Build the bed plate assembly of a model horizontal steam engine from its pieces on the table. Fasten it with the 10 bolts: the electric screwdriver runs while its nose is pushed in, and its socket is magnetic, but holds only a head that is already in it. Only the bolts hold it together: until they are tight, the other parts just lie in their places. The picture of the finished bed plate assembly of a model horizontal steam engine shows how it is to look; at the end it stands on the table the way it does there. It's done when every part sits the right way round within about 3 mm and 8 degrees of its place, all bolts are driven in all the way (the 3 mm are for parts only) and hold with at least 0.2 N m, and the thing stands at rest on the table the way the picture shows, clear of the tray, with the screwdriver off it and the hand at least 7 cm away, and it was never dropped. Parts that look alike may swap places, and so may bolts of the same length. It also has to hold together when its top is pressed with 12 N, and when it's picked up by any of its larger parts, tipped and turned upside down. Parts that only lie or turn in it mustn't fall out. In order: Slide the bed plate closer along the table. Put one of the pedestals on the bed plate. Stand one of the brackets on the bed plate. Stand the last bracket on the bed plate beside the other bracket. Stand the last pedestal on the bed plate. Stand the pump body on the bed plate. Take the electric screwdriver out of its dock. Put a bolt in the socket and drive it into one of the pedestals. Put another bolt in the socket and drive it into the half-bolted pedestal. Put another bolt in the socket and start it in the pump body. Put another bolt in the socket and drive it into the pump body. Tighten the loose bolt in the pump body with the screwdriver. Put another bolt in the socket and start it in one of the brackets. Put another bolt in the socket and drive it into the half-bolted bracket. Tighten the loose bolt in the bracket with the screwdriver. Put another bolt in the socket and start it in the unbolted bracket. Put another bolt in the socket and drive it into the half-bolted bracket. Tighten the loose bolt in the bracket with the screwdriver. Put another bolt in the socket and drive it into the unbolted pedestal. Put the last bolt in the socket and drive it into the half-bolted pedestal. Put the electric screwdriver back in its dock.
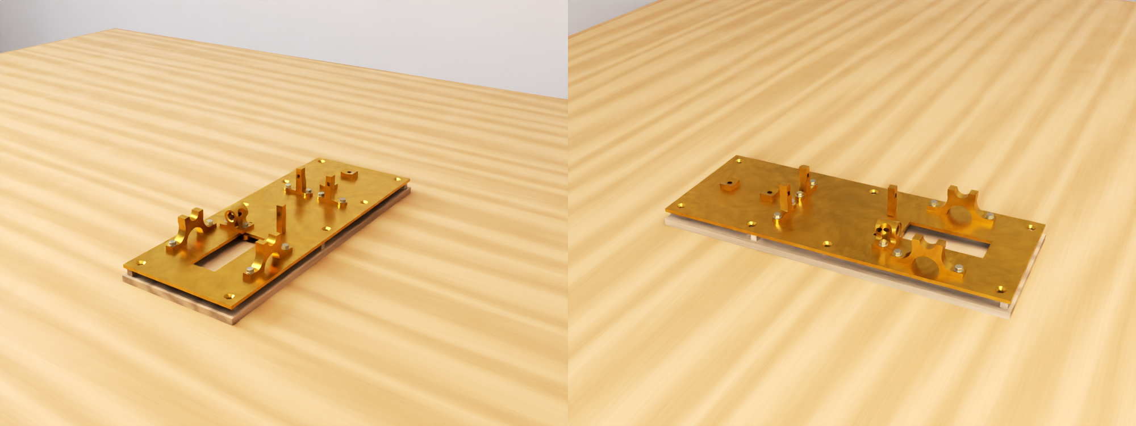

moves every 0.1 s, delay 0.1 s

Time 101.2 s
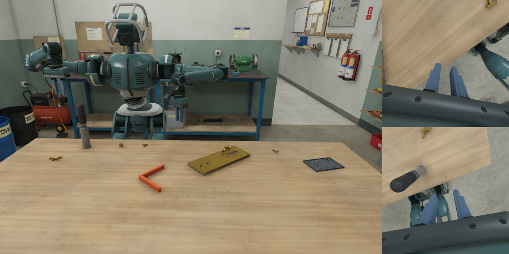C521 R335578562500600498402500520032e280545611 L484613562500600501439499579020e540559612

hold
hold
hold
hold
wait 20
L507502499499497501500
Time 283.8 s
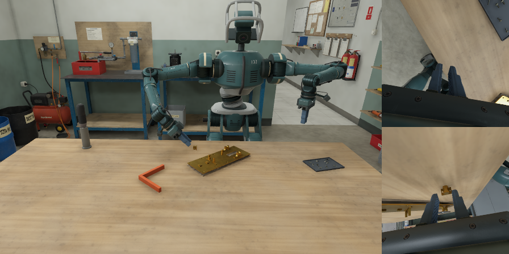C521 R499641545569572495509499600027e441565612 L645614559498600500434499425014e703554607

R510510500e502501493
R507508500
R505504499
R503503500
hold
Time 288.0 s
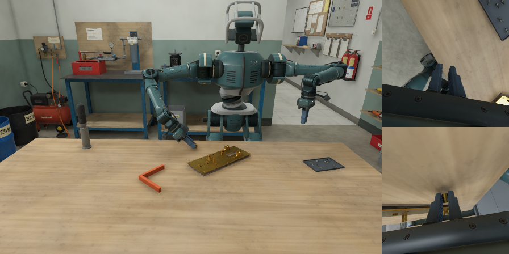C521 R504641545569572492513499599012e441563611 L645614559498600500434499425014e703554607

R510477492504517511500
R513478490504520513500
R514480490505522513500
R514484490507524513500
R513488489508525514500
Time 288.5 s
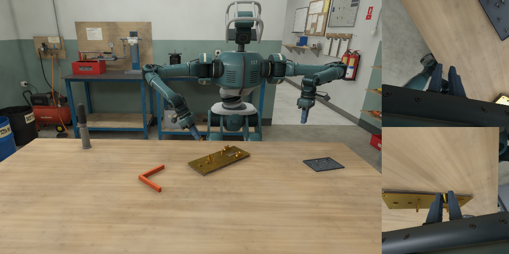C521 R510629541545587479546497589012e442557608 L645614559498600500434499425014e703554607

R513490488510526514500
R514492489511527513500e522486456
R515494489513527512500 Le500498500
R515496489514526510500e532488456
R516497489515526509500
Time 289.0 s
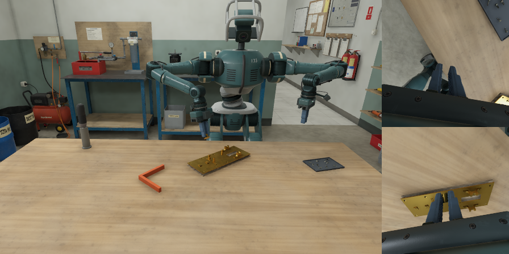C521 R518625536513598485583498555012e455551585 L645614560498600500434499425014e703554607

R516496489515526507500
R516499490516526506500
R515501489516526504500
R515503489516526502500
R515503489517526500500
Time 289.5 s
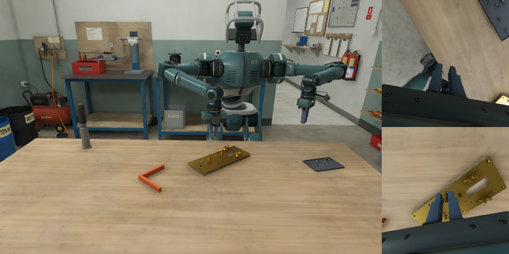C521 R526623530500599513600499508012e473551569 L645614559498600500434499425014e703554607

R515504489517526499500
R515505489516525497500
R515506489516525495500
R515506489515526494500
R515508489515526492500
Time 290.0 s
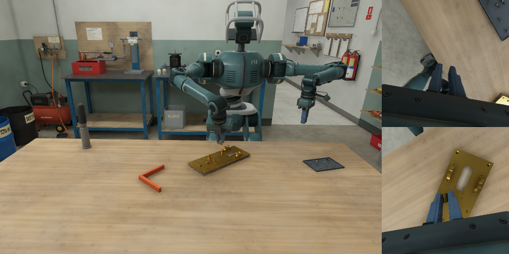C521 R535626525519589540591499459012e486560562 L645614559498600500434499425014e703554607

R516510489514525491500
R514512490512524491500
R512513491510521491500
R508516493507516493500
R505519495505510496500
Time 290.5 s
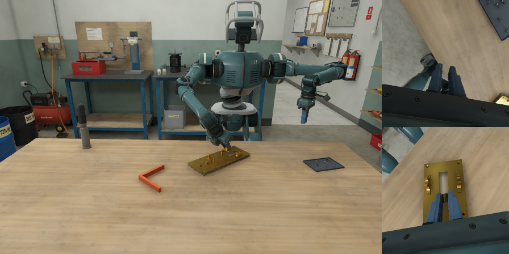C521 R543631519552573544565500424012e491572562 L645614559498600500434499425014e703554607

R503518497502505498500
R502515499
R501508500
R500503500
hold
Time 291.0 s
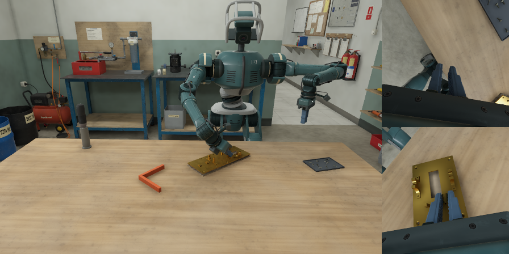C521 R545638518557570543559501419012e494576562 L645614560498600500434499425014e703554607

hold
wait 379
R500502500499500501500
R500500500498500502500
R501498500495499503500
R501498500491499505500
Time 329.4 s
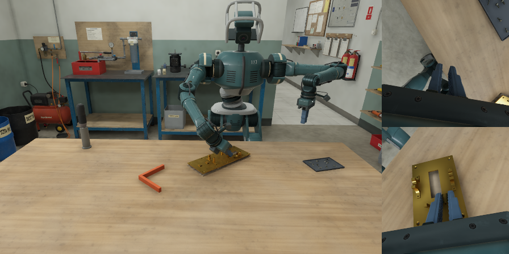C521 R545638518556572541559500419012e492574562 L645614559498600500434499425014e703555607

R501498501490499506500
R501499501490499505500
R500500500492499504500
R500500500494500503500
R501500500496500502500
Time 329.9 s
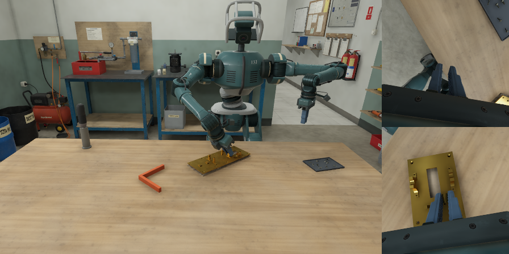C521 R546638519548583529561492421012e484569564 L645614559498600500434499425014e703554607

hold
hold
hold
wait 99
R500501500501500500500
R500504501
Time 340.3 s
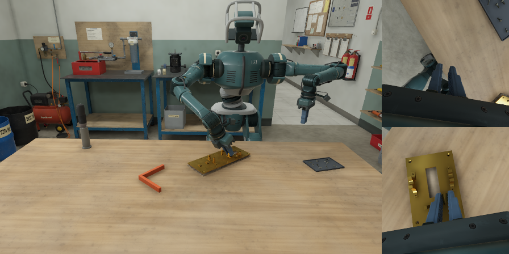C521 R546638518547584527561491421012e484569564 L645614559498600500434499425014e703554607

R501505500501500499500
hold
R500502500
hold
hold
hold
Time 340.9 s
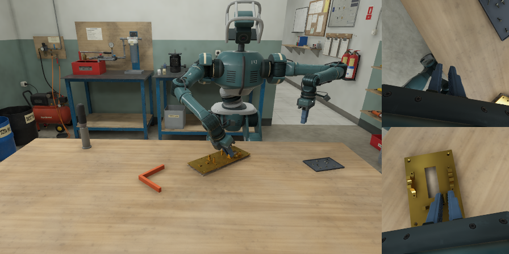C521 R546639518548583528561491421012e485570564 L645614559498600500434499425014e703554607

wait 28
R500501501500499501500
R499501501500498501500
hold
R499501501
hold
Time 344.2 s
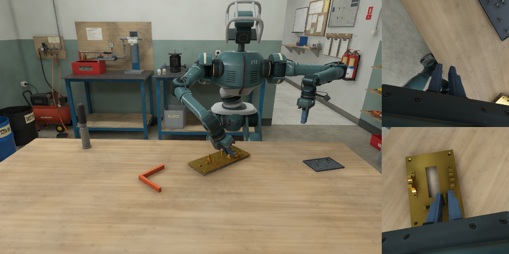C521 R546639519547583528562491422012e485570564 L645614559498600500434499425014e703554607

hold
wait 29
R500501500501500500515
R500501500501500500509
hold
hold
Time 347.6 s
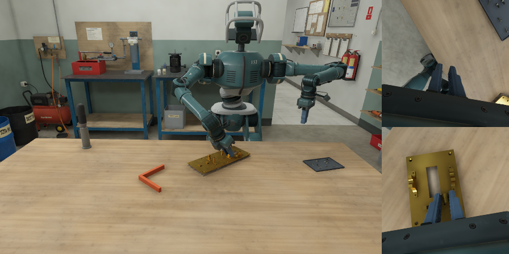C521 R546639519547583529562492422021e485570564 L645614559498600500434499425014e703554607

R499497499
R495491497
R491484495
R489480494e495486500
R489481494
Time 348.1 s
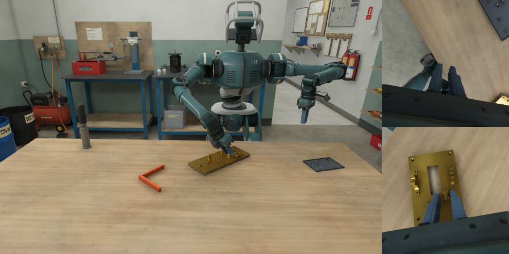C521 R543634517547583529562492422021e483566564 L645614559498600500434499425014e703555607

R492485495
R495490497
hold
hold
hold
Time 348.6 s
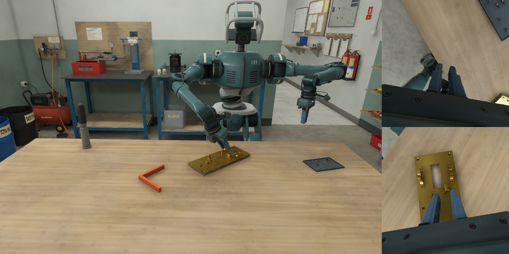C521 R540629516547583529562492422021e483564564 L645614559498600500434499425014e703555607

hold
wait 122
R500497500
R500488500
R500477501
R501466500
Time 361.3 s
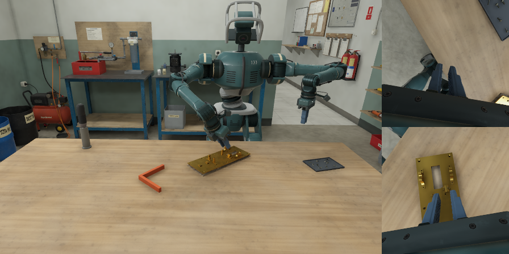C521 R540624516547583529562492422021e482561564 L645614559498600500434499425014e703555607

R501458499
R500453499
R498453499
R499457499
R499465500
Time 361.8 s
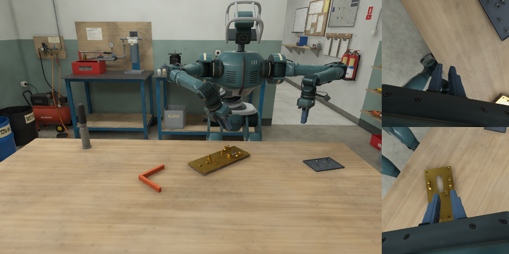C521 R540599515547583529562492422021e480550565 L645614559498600500434499425014e703555607

R500475500
R500484500
R500493501
hold
hold
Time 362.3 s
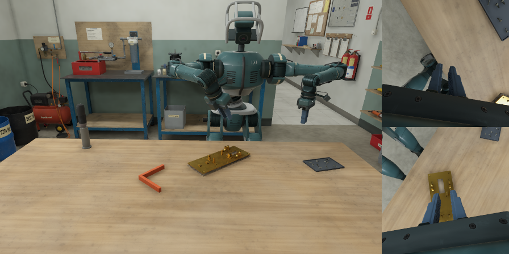C521 R540591516547583529562492422021e480547565 L645614559498600500434499425014e703555607

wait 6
B500498500
B500495500
B500493500
B500490500
B500487500
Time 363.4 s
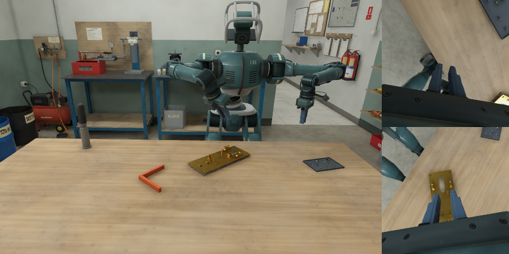C521 R537592516547583529562492422021e477547565 L643614559498600500434499425014e700555607

B499484500
B499482500
B500480500
B500478500
B500475500
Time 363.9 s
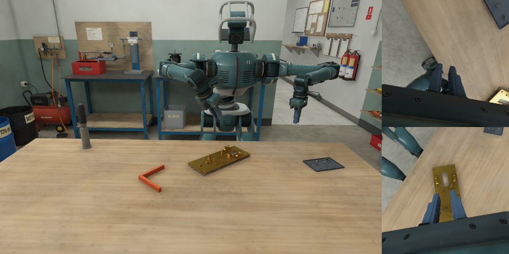C521 R528592516547583529562492422021e467547566 L633614560498600500434499425014e689555608

B499473501
B499471501
B499469500
B500467500
B500466500
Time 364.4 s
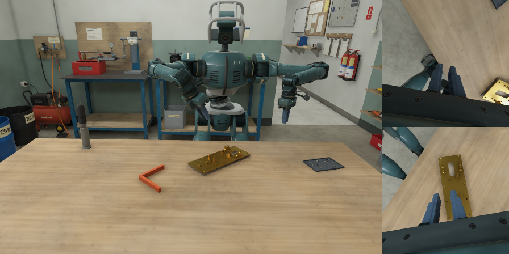C521 R512592516547583529562492422021e450547566 L617614560498600500434499425014e673555608

B499465500
B499463500
B499462500
B500462500
B500462500
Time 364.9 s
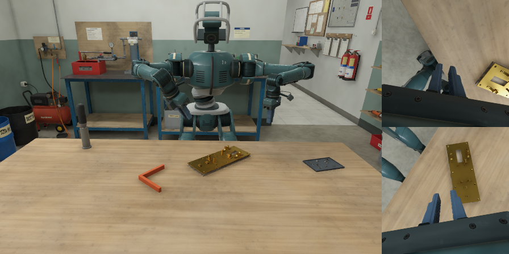C521 R492592517547583529562492422021e430547567 L597614561498600500434499425014e652555609

B499461501
B499461501
B499461500
B499461500
B499462500
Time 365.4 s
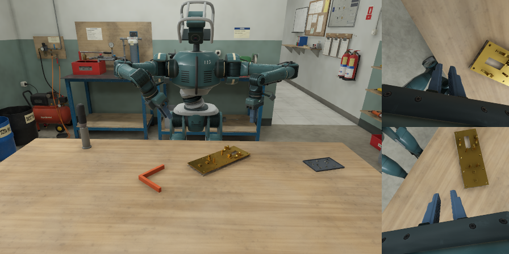C521 R470592517547583529562492422021e408547567 L575614561498600500434499425014e631555610

B500463500
B500463500
B499464501
B499465500
B499467500
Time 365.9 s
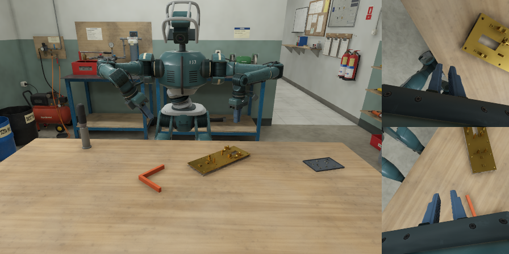C521 R450592518547583529563492422021e388547567 L555614562498600500434499425014e611555610

B500469500
B500470500
B500472500
B499474501
B499476501
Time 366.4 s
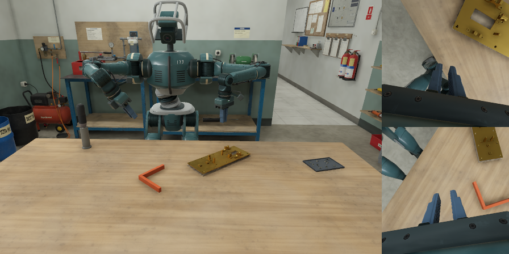C521 R433592518547583529563492422021e372547568 L538614562498600500434499425014e595555610

B499479500
B500481500
B500483500
B500486500
B500489500
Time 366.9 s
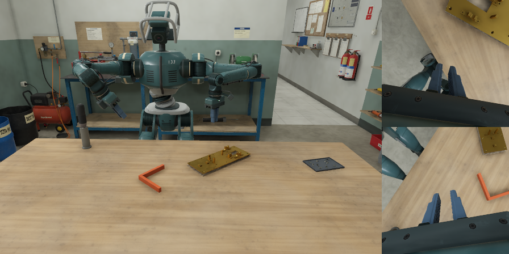C521 R422592518547583529563492422021e362547568 L528614563498600500434499425014e584555611

B500491500
B500494500
hold
hold
hold
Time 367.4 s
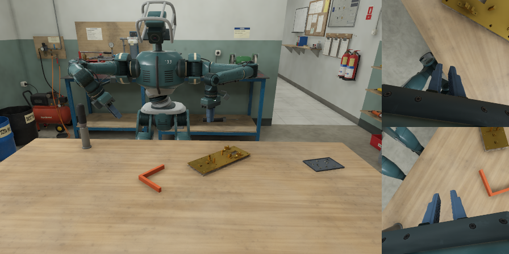C521 R419592518547583529563492422021e360547568 L524614563498600500434499425014e582555611

hold
hold
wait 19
R500500500500500500504
R498498501500497500500
R496496502499493501500
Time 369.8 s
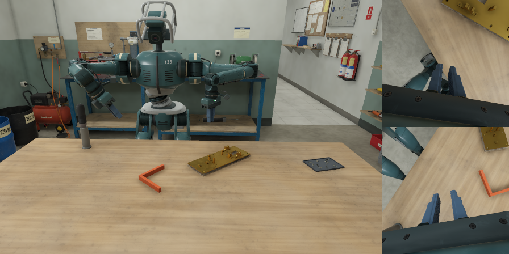C521 R419591519547583530564492424025e360547568 L524614563498600500434499425014e582555611

R494494504498487502500
R491491506497482503503
R489489508496477504500
R487487509496473505504
R486488510495470505500
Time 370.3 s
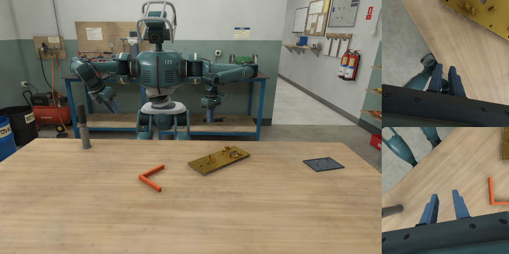C521 R413586522528588539588493453032e364543566 L524614563498600500434499425014e582555611

R485490509495469504504
R484492509495469503500e502485503
R485494510495469503504e499477506
R485494510495469502500e496476509
R484495509495469501504e494478511
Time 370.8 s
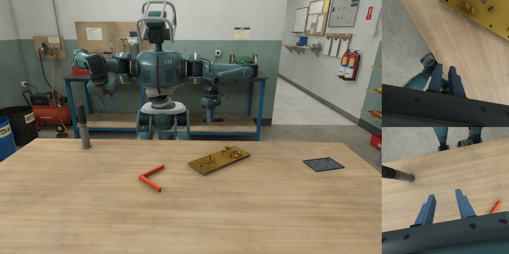C521 R404582527499593538599497511040e365533569 L524614563498600500434499425014e582555611

R483497509495469501500
R483497509495469500503
R484498509496469499500
R485498508496470499504
R485498508496469499500e481495514
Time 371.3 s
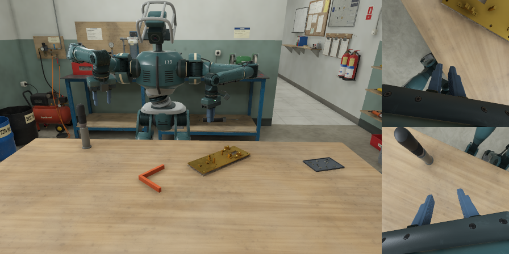C521 R395580531481596522576500565051e356529575 L524614563498600500434499425014e582555611

R484498509497469498504
R484499509498469498500
R485500509498469498507
R486500509498469497500
R485501509499469496500
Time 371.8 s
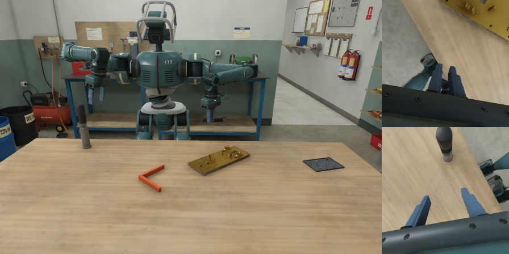C521 R387580534476597505531503595062e346529582 L524614563498600500434499425014e582555611

R485501510500470497500e478506520
R485500510500470497504
R486499510501469497500
R486500510502468497500
R486502509502469497500
